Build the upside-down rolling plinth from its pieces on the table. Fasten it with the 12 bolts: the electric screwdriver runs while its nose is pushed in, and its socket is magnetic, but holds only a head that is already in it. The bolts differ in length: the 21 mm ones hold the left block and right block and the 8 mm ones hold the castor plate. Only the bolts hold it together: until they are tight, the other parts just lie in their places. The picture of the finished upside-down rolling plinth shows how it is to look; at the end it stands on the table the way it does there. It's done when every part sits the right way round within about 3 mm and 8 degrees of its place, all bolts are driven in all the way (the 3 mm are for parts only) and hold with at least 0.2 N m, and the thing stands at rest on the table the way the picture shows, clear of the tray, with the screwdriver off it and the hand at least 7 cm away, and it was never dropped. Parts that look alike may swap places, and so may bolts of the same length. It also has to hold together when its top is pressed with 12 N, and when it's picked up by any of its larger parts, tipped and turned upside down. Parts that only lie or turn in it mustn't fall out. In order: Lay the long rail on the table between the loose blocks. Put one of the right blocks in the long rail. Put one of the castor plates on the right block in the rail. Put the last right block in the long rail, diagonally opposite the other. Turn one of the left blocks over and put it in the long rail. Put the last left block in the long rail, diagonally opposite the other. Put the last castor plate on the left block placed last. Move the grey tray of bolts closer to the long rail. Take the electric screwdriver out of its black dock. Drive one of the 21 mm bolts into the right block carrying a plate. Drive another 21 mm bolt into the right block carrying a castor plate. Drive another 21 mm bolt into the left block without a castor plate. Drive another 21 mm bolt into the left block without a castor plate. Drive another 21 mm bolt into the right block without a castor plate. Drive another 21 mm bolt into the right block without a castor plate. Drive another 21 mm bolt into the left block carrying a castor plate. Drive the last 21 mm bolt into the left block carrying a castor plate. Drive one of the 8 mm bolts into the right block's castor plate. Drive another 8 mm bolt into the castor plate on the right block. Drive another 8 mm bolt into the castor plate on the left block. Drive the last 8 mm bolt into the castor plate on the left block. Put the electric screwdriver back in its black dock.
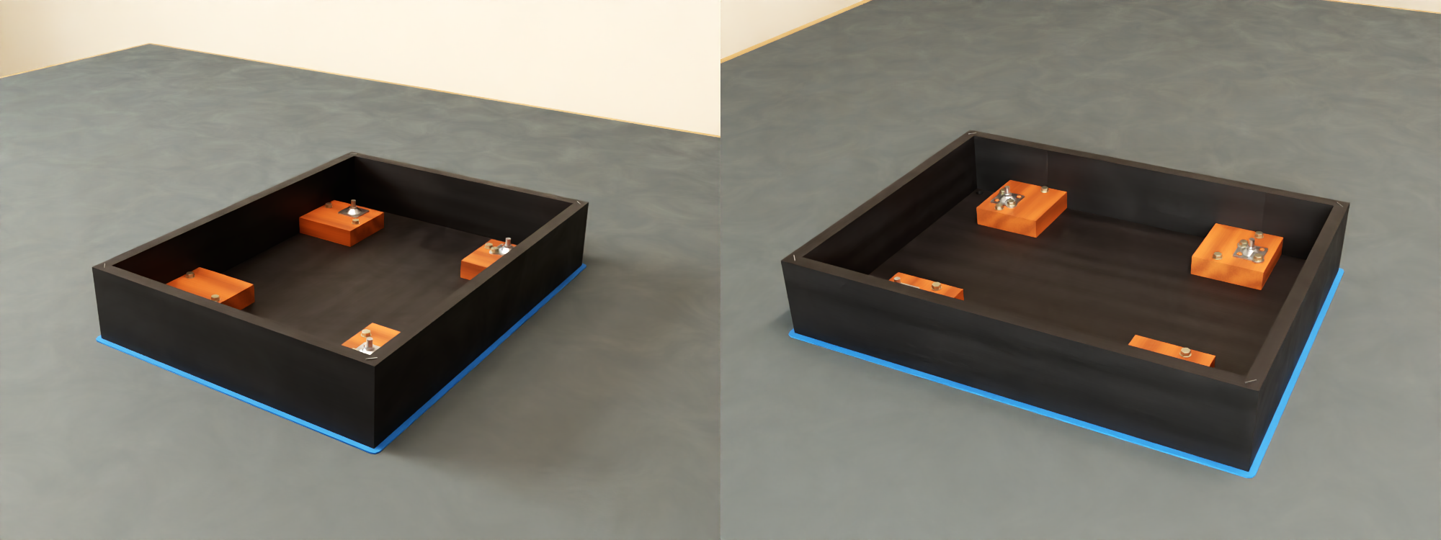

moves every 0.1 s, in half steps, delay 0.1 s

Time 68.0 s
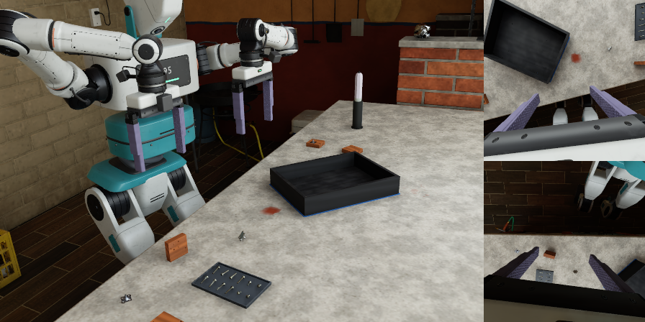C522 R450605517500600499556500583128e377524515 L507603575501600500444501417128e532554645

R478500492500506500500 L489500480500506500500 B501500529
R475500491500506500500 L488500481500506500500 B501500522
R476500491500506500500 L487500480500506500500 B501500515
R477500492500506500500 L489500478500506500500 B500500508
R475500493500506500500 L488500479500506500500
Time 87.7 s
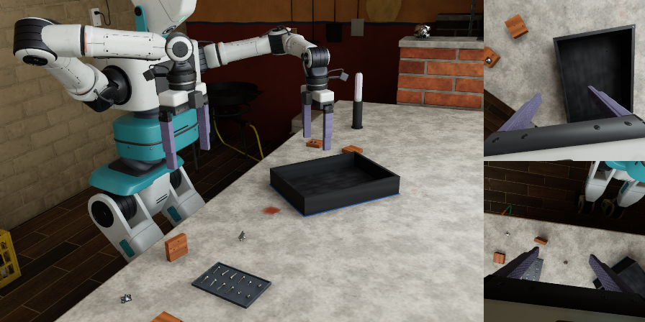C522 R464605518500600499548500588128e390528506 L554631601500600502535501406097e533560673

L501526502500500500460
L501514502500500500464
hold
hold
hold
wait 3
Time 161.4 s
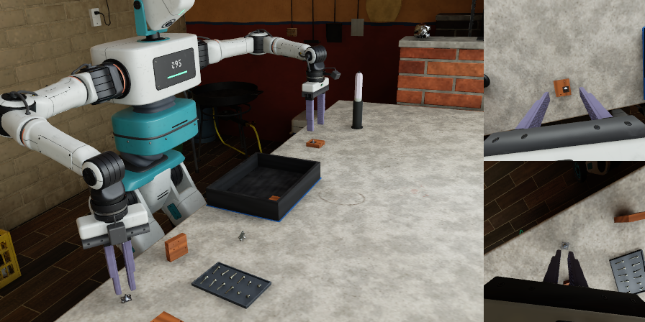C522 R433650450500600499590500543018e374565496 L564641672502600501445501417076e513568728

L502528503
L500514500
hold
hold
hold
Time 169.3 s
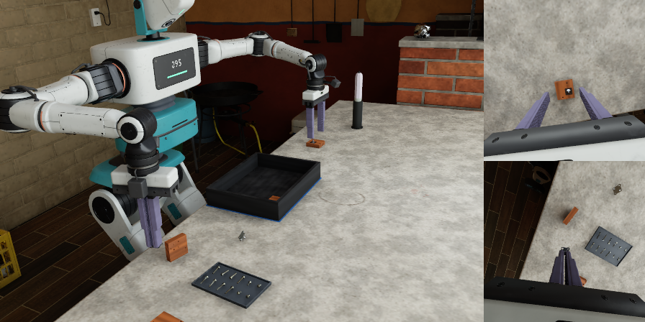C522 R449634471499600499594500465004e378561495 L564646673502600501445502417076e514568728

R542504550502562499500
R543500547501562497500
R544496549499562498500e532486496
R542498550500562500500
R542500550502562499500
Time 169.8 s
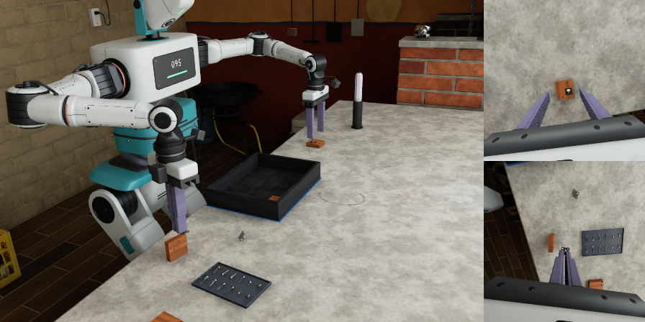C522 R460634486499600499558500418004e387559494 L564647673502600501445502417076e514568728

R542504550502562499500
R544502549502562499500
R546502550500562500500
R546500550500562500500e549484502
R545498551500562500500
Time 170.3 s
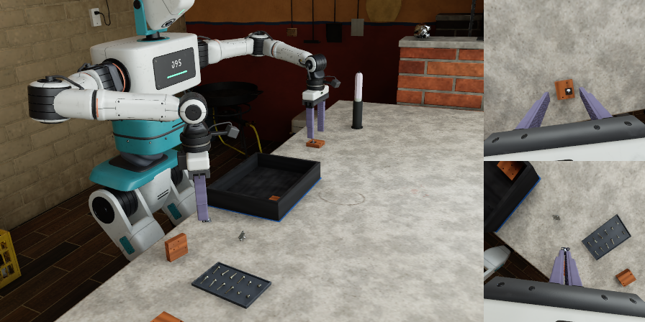C522 R473635500499600500502500400004e400556494 L564647673502600501445502417076e514568728

R545496551501562497500
R545498551501562497500
R545500551500562500500
R546502552500562500500
R546500552502562499500e555486517
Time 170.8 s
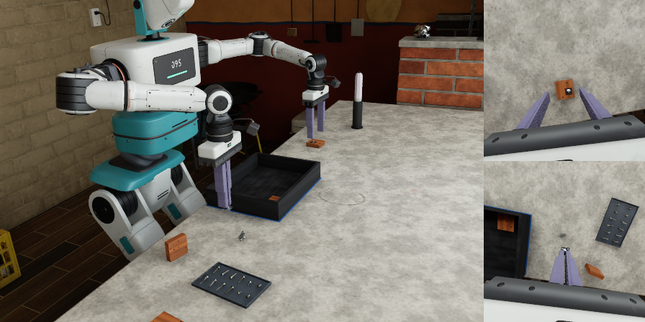C522 R486635515499600501445500416004e415554496 L564647673502600501445502417076e514568728

R545498551502564499500
R544498549500562500500
R544500549500562500500
R545500548500562500500
R545500548499562498500
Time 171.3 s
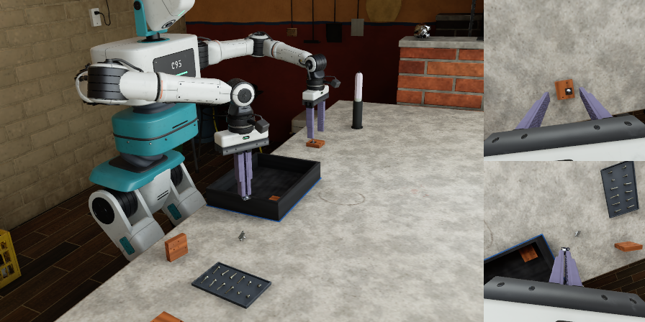C522 R498634529499600501407500462004e430551502 L564646673502600501445502417076e513569728

R545500551499562498500
R543500552502562499500
R543500552502562499500
R541504548500558500500
R538508543500554500500e544494537
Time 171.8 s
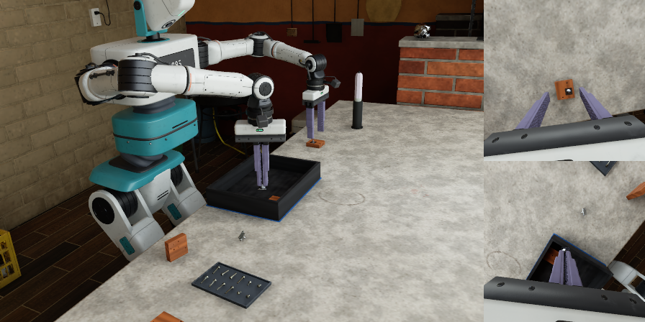C522 R511635543500600501402500520004e444550511 L564647673502600501445502417076e513569728

R531514535499546498500
R527518524501536497500
R518530515502522499500
R508542509500510500500
R503542505500504500500
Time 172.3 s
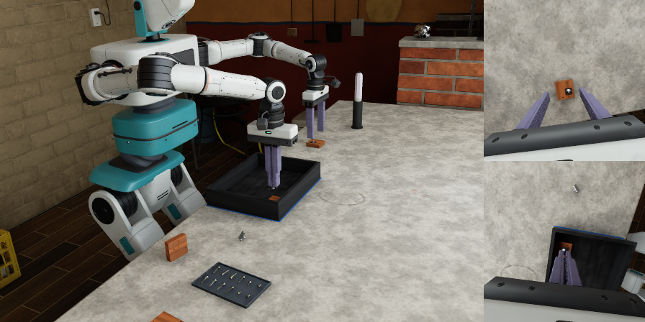C522 R517642549501600501412500547004e451553517 L564647673502600501445502417076e513569728

R502536503
R500526500
R498516501
R500508500
R500502500
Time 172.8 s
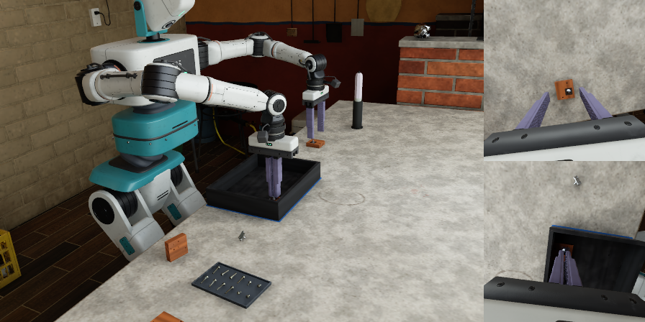C522 R517648550501600502412500548004e452556517 L564647673502600501445502417076e513569728

R500500500
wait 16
R500502500500502500500
R500504500
R501508497
R501508497
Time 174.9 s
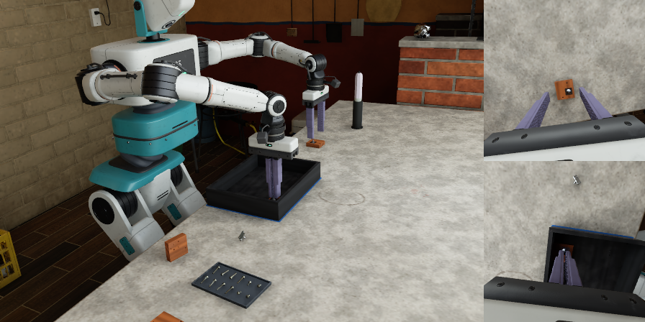C522 R517649549501600502413500549004e453557517 L564647673502600501445502417076e513569728

R499508498
R500506500
R500504500
R500504500
hold
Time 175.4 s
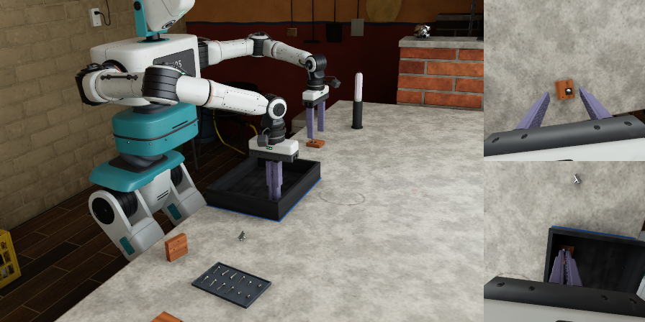C522 R517651549501600502413500548004e453558517 L564647673502600501445502417076e513569728

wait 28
R500502500500500500514
R500502500500500500510
hold
hold
hold
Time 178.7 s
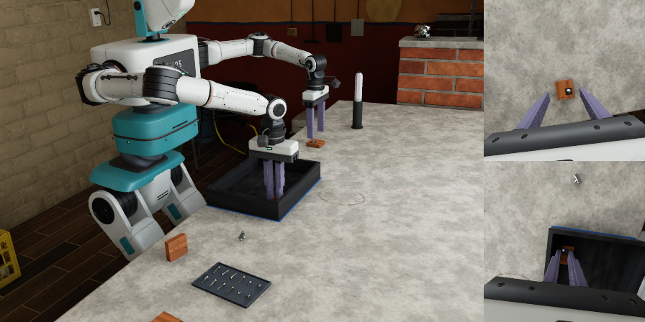C522 R517651549501600501413500548014e453558517 L564647673502600501445502417076e513569728

hold
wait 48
L500506500
L499514498
L499522498
L499530498
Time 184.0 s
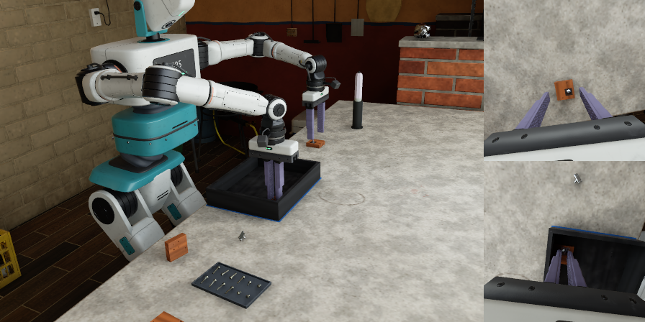C522 R517651549501600502413500548014e453558517 L564649672502600501445502417076e514570728

L499532498
L499528498
L500520500
L501514502
L501508502
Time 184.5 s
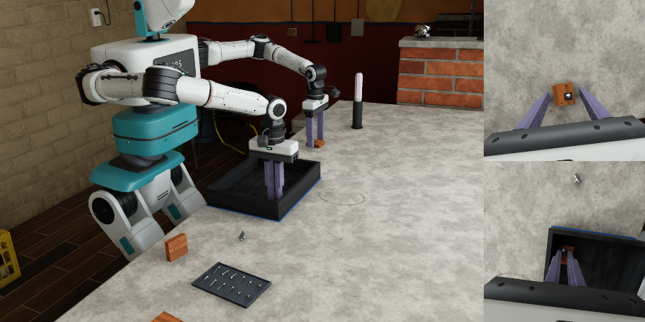C522 R517651549501600502413500548014e453558517 L564656672502600501445502417076e515571727

hold
hold
L500500500500500500464
hold
hold
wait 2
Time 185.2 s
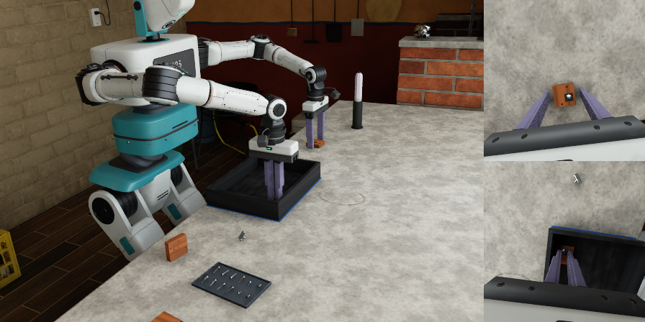C522 R517651549501600502413500548014e453558517 L564657672502600501445502417058e515571727

hold
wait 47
R500496500 L500494500
R500488500 L502484499
R499476498 L499470498
R498462497 L497454499
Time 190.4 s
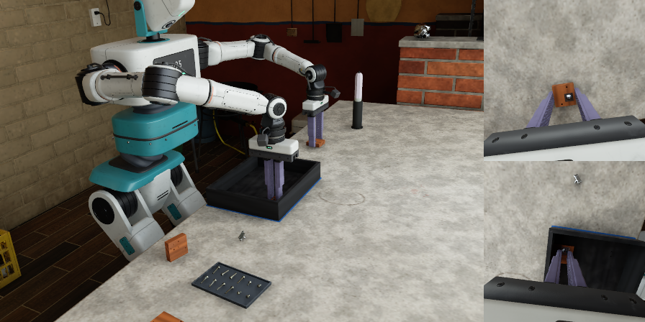C522 R517649549501600502413500548014e452556517 L564654672502600501445502417051e514570727

R494454490498500501505 L495442498500498500500
R486450476 L493432495500492500500
R479456459498502501506 L489436488501482502500e500482500
R470468443497502504500 L484448479501472502500
R463482431496502505505 L479466471500462500500
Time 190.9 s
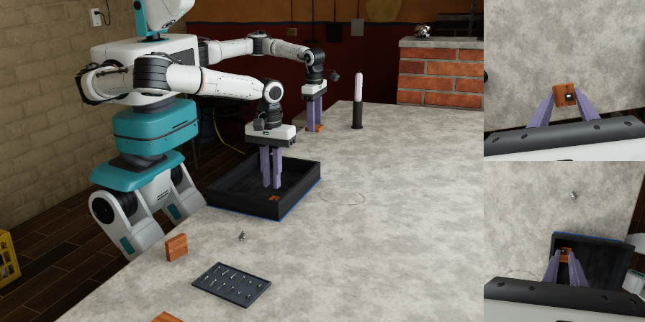C522 R514637542501600500413500549020e446549512 L562638670502600501454502411051e513567728

R457492419496502505500 L471482461500450500500
R455494413495502503505 L464492456500442500500
R458498413495504503500 L461498455498440501500
R458500413496504505505 L460502458498438501500
R456500410494502506500 L459502456499438503500
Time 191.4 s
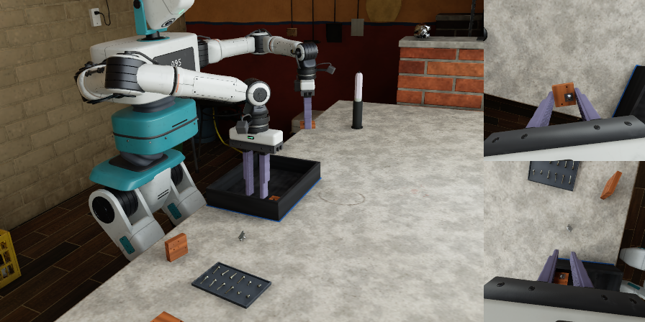C522 R502635519497600496414500551035e432549503 L553634659502600502503501400051e516567725

R454500411493502504506 L461500455501438502500e516494480
R454498414495504503500 L463500454500438500500
R454498414495504503505 L463502454497438499500
R453500412496502505500 L462502457498438501500
R456496410493502504505 L462500457500438500500e520496470
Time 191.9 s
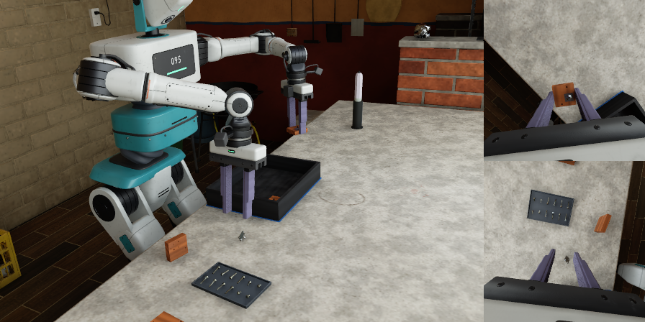C522 R489635494494599492416499554046e419549498 L542634647501600502559501419051e521567718

R459498411493504504500 L462500457500436500500
R457502412495502503505 L462498457498436501500
R454504414495502503500 L461498455498438501500
R453504412493504504505 L460500454500438500500e522496458
R453502412493504504500 L460502454500438500500
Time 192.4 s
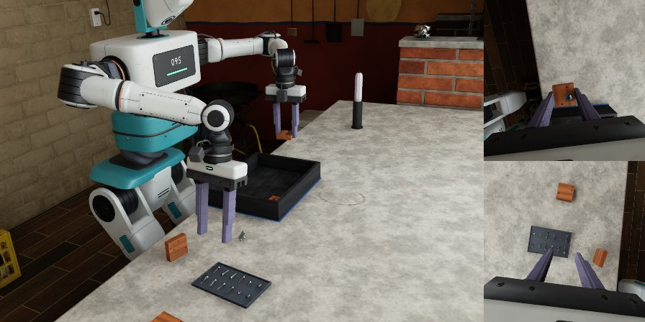C522 R477635470490599487417499556061e411552495 L531634635500600501594501467051e527566708

R453500412495502503505 L463502454498438501500
R454500411495502503500 L464502456498438501500
R455502413493502504505 L464502456498438501500e515498453
R457506416493502504500 L463502454500438500500
R463514427495502503500 L461500455500438500500
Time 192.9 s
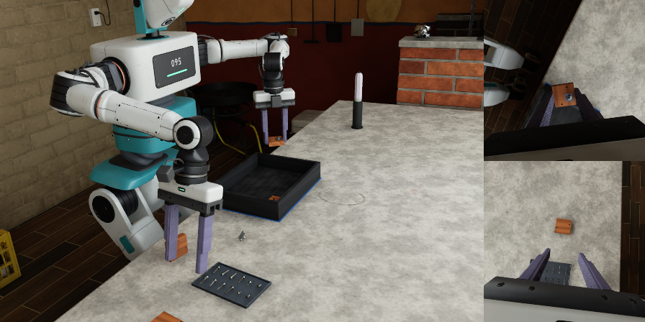C522 R464635445487598483419499558071e410555494 L520635622499600501597501526051e532566694

R471528441495502503500 L464500456498438501500e511498450
R480536456496502500503 L465498458498438501500
R489540472 L467500457498440501500
R496534484497500499500 L471508461500448500500
R499528494 L476522470500458500500
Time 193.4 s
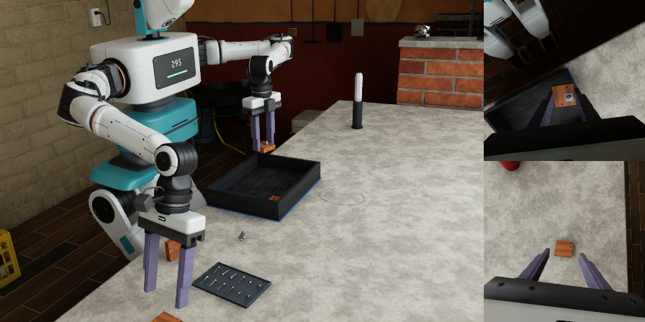C522 R458644432485597481420500559074e413562495 L510635610499600499567501574051e534567680

R501518497 L482534480498470501500
R501508502 L489546488498482501500
R501502502 L496548493500490500500
L498544497
L499536498
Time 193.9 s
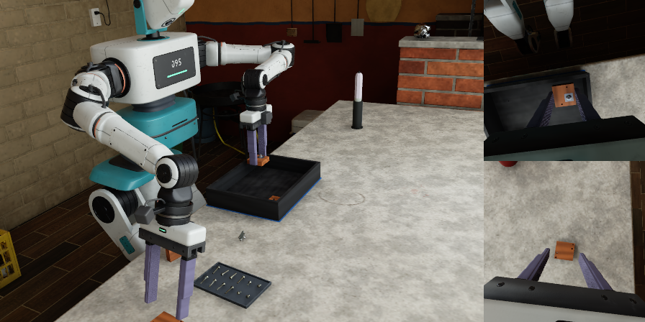C522 R458647432485597480420500559074e414563495 L506646606499600499550501587051e534573675

L500526500
L499516503
hold
hold
hold
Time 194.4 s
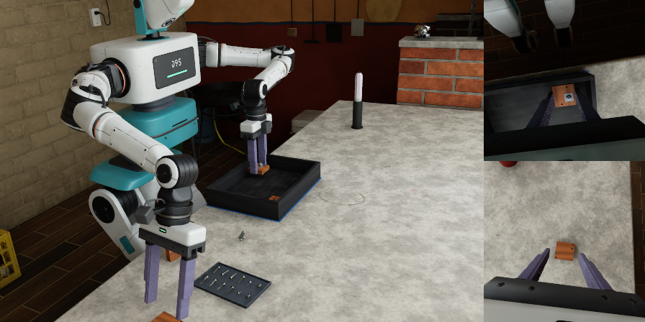C522 R458647432485597480420500559074e414563495 L506651606499600499550501587051e533575676

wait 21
L498502501
L499504503
L497508504
L494510506
L494512506
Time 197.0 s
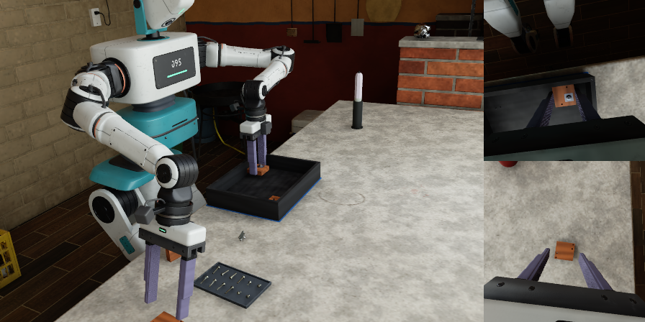C522 R458647432485597480420500559074e414563495 L505653606499600499550501587051e533576676

L497512502e502498499
Re505494502 L498510501
L500506500
L501506502499500498500
hold
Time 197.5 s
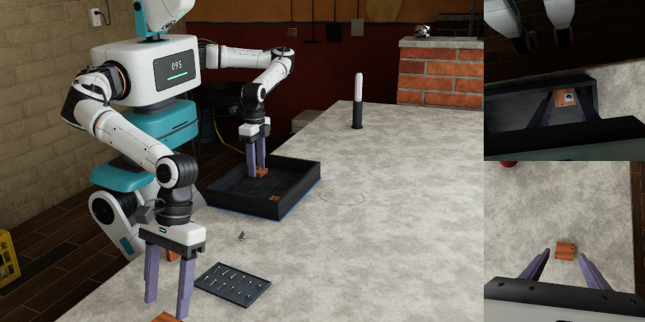C522 R458647432486597480419500559074e414562495 L505654607499600499550502587051e534576676

hold
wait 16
L500506500500500500514
L500506500500500500511
hold
hold
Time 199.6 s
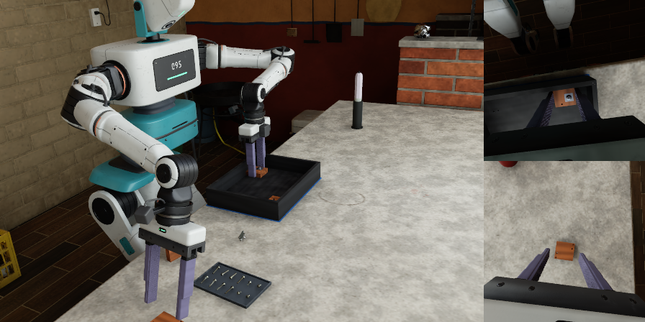C522 R458647432485597480420500559074e414562495 L505654607499600499550502587051e534576676

hold
L500502500
hold
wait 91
R500502500
R500508500
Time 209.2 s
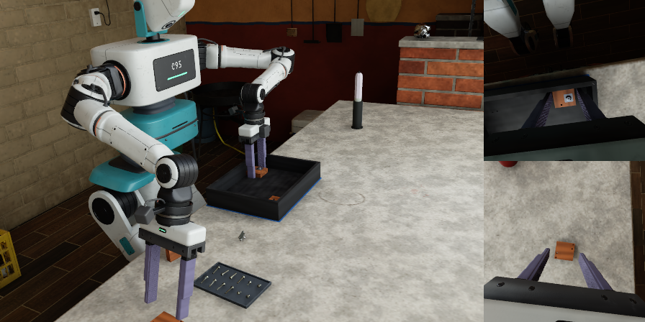C522 R458647432485597480420500559074e414562495 L505655607499600499550501587062e534576676

R497516499499500503500
R496526497
R495532496
R496532493 L500502500500500500500
R496526493
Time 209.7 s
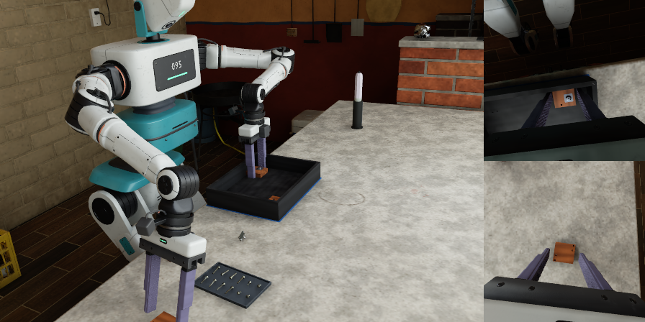C522 R456654431484597480420499559074e416566495 L505655607499600499550501587062e534576676

R500516496
R501508497
hold
R500502500
R500502500500500500468
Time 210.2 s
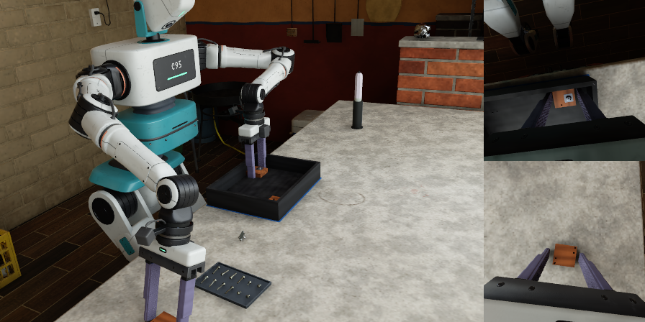C522 R456657430484597479420500559074e417568496 L505655607499600499550501587062e534576676

hold
hold
hold
hold
hold
hold
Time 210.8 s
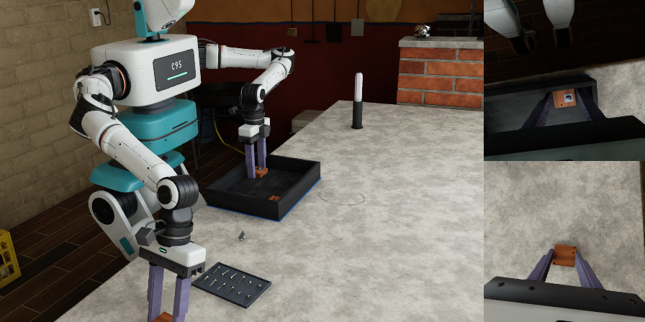C522 R456657430484597479420499559054e417568496 L505655607499600499550501587062e534576676

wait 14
L500500500
R500492500 L498494501
R500482500 L498482501
R500464500 L498464501
R503448501 L497448499
R504436507503498501500 L500436496495502503500
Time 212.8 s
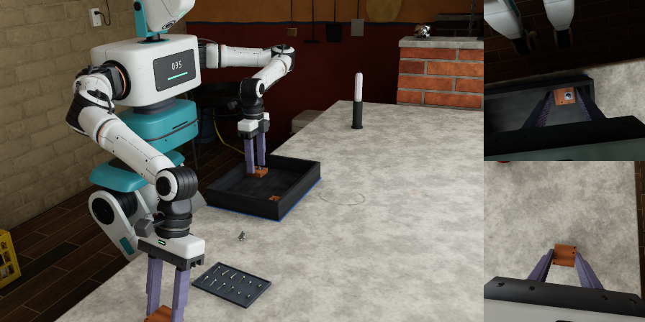C522 R457649430484597479419500559054e415564495 L504648607499600499550501587062e534573676

R506430515506498499500 L502428492487504505505
R511438533509496495500 L504432486477506508500
R516450553514494492500 L505444481467508511504
R525468573520492491500 L504458475458512515500e485506587
R534482589525490488500 L506468469450514517500
